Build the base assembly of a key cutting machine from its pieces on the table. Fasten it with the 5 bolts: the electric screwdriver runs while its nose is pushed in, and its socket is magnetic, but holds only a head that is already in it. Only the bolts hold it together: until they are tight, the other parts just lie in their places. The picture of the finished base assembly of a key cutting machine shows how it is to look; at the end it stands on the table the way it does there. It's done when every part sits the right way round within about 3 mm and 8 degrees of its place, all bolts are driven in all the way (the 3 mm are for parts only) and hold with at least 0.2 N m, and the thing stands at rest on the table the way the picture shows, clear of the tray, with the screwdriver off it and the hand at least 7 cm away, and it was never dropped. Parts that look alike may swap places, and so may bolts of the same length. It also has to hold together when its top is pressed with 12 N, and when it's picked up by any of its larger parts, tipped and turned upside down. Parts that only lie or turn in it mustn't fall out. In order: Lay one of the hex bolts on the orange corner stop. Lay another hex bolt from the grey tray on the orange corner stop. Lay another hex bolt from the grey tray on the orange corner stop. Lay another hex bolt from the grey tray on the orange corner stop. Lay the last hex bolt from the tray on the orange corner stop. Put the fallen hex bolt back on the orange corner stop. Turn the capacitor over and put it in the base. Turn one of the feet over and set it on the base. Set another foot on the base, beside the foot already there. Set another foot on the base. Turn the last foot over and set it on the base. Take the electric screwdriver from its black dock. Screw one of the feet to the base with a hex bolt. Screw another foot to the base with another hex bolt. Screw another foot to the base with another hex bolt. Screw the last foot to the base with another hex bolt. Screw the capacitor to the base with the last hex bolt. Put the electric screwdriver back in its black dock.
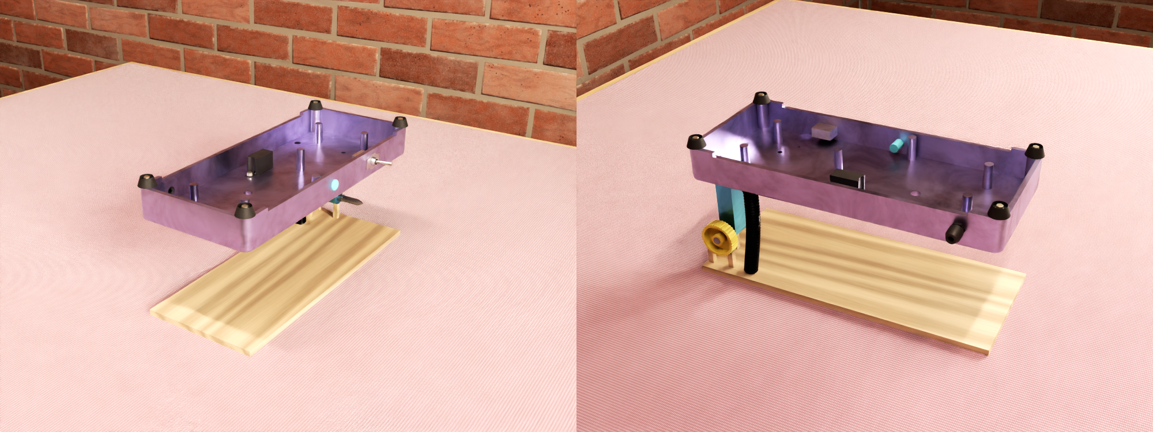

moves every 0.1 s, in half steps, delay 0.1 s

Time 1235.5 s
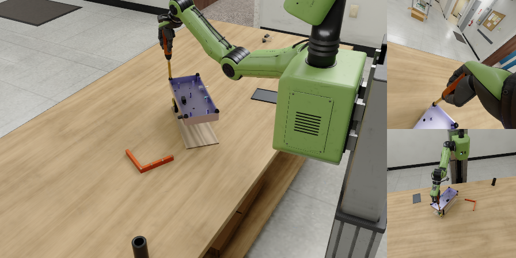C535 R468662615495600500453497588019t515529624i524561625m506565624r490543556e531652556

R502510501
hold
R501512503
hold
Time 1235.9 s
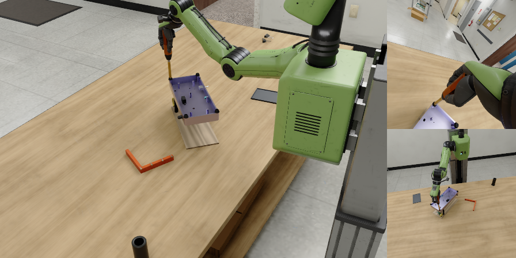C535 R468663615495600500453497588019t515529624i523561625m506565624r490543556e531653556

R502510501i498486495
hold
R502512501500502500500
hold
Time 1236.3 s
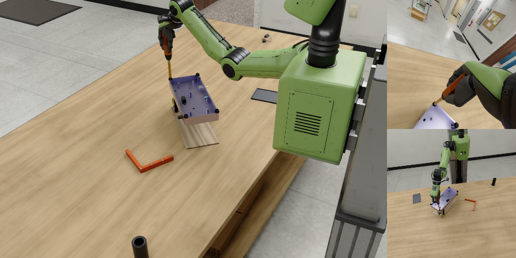C535 R468663615495600501453497588019t515529624i524561625m506565624r490543556e531653556

hold
hold
R499510502
hold
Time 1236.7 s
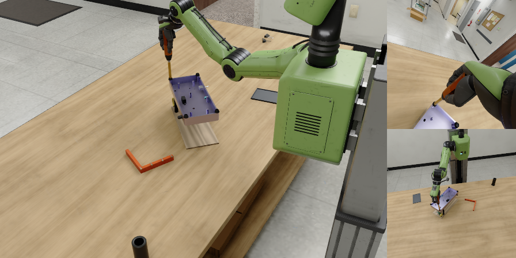C535 R468663615495600501454497588019t515529624i524561625m506565624r490543556e532653556

hold
R499510502
hold
hold
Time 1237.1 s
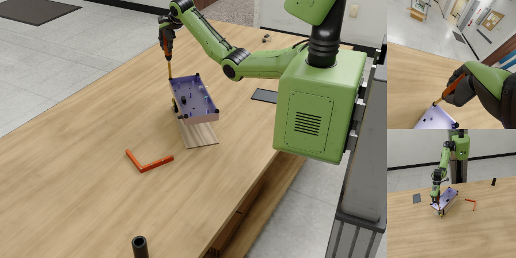C535 R468663615495600501454497588019t515529624i524561625m506565624r490543556e532653556

R500510500
hold
hold
R499510502
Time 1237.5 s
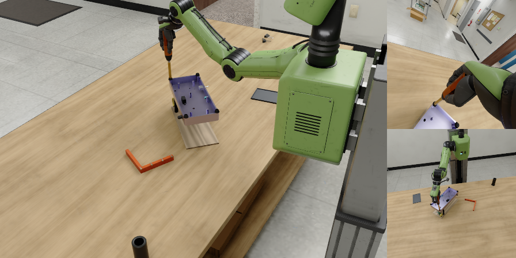C535 R468663615495600501454497588019t515529624i524561625m506565624r490543556e532654556

Ri497486495
R501510503498502499500t515529489i497490496m500482492
R499500502500500500500t520529489i497492497
Rt516529489
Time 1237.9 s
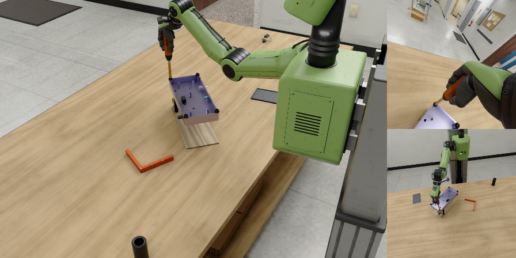C535 R468663615495600501453497588017t504530623i524557624m506567625r490543556e531653556

Rt509529489i497486495
Rt504528489i497484494m499484493
hold
hold
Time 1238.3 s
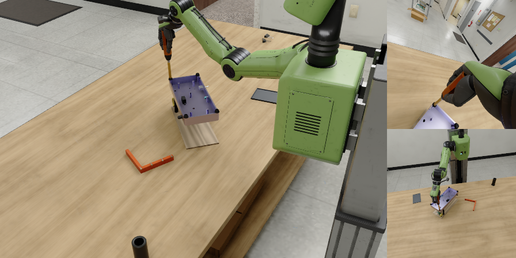C535 R468663615495600501453497588020t517529624i524562625m507566624r490543556e531653556

Rt503528489
Rt502528489
hold
hold
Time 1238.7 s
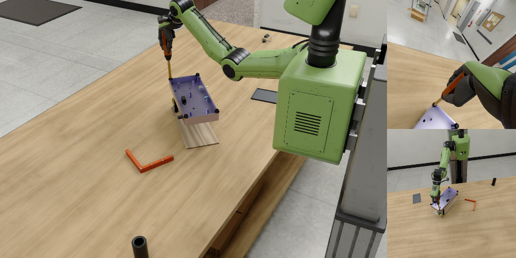C535 R468663615495600501453496588020t517529624i524562625m507566624r490543556e531653556

hold
hold
hold
hold
